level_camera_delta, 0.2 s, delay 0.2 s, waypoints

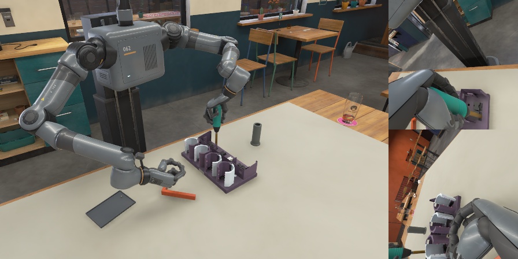R -65 622 789, 48 4 87, 74 51 -43, 0, tips 18 38 107, 24 50 109, 6 44 68, -13 42 60. L 95 566 1026, 9 99 -9, 98 -11 -19, 28, tips 17 -26 123, 26 -70 124, 6 -69 124, -14 -43 56. Base. Camera 731, -1 51 86, 100 1 0

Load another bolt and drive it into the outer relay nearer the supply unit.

R504504520510522495500t501502499i500499498m500500500r500500500 L500504500500500501486t502474491i501513497m499512496r500501501 B500500500
